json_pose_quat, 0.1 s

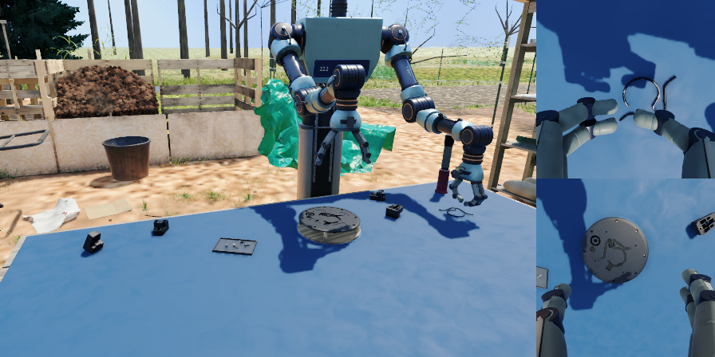R 602 -149 994, 0 0 -100, 0 100 0, 126, tips 0 -75 146, 12 74 147, -12 74 147. L 567 307 807, 0 0 -100, -98 -21 0, 16, tips 0 17 130, 12 -16 130, -12 -16 130. Base. Camera 1616 -536 1289, -94 15 -32, 16 99 0
{"right": {"position": [0.602, -0.149, 0.994], "rotation": [0.002, 0.001, -1.000, -0.001], "gripper": 0.126, "thumb": [0.000, -0.075, 0.146], "index": [0.012, 0.074, 0.147], "middle": [-0.012, 0.074, 0.147]}, "left": {"position": [0.567, 0.307, 0.807], "rotation": [0.001, -0.779, 0.627, 0.001], "gripper": 0.016, "thumb": [0.000, 0.017, 0.130], "index": [0.012, -0.016, 0.130], "middle": [-0.012, -0.016, 0.130]}, "base": [0.000, 0.000, 0.000]}

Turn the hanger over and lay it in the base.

{"left": {"position": [0.567, 0.307, 0.806], "rotation": [0.001, -0.779, 0.627, 0.000], "gripper": 0.015, "index": [0.012, -0.016, 0.131], "middle": [-0.012, -0.016, 0.131]}}
